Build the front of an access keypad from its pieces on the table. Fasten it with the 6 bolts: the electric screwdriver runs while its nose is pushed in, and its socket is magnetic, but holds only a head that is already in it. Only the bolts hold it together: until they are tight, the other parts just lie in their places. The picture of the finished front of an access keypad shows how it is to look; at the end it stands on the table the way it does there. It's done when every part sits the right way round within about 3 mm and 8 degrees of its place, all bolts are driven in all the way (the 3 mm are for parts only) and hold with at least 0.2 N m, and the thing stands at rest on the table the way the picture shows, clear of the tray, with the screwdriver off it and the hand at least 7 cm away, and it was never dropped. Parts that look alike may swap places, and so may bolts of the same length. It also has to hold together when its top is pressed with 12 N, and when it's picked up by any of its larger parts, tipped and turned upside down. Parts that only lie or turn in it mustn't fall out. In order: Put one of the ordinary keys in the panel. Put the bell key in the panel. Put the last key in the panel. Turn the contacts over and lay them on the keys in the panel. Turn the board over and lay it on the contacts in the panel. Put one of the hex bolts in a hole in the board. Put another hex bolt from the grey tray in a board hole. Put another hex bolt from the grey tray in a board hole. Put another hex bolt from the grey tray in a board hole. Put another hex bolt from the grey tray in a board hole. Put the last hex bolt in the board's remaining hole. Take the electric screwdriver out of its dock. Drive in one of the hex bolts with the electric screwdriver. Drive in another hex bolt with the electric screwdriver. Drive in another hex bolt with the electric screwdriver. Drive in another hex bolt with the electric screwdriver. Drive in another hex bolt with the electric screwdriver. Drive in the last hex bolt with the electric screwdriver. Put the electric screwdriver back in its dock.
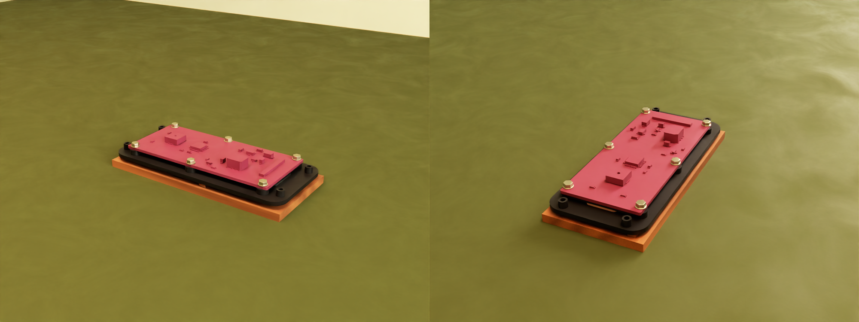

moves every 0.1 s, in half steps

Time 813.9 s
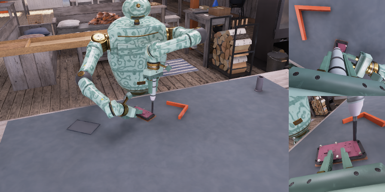C528 R483678544557550566576499435023e409634562 L503648543494599490437488424031e568587586

hold
hold
hold
hold
L499504499
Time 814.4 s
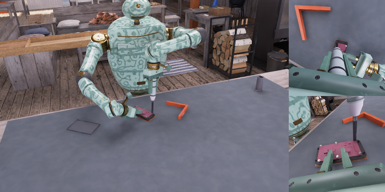C528 R483678544557550566576499435023e409634562 L503648543494599490437488424031e568587586

L498504496505500497500
L497504492508500497500
L497504492510500495500
L495504493510500495500
L495504493508500497500
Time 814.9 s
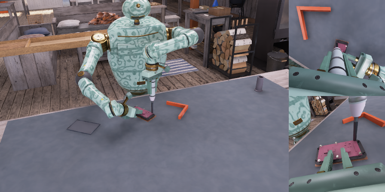C528 R483678544557550566576499435023e409634562 L502648541497600496436495423031e564587585

L497504495508502497500
L497506495508500497500
L497506495505500497500
hold
hold
